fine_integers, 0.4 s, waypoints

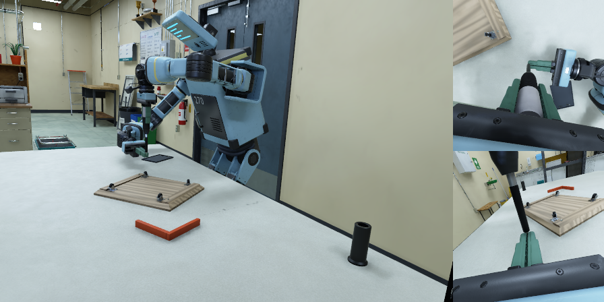R 452 89 76, -17 97 -17, 99 17 0, 2. L 452 97 234, -1 1 -100, 0 -100 -1, 31. Base. Camera 966 1506 419, -55 -81 -20, -83 55 6
45241,8855,7612,-11943,-14185,-10069,157,45207,9733,23351,-31314,66,216,3119,0,0,0

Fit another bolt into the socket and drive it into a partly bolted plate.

45191,8935,7800,-11884,-14151,-10104,20,44980,9916,22934,-31368,66,107,35,-13,5,1
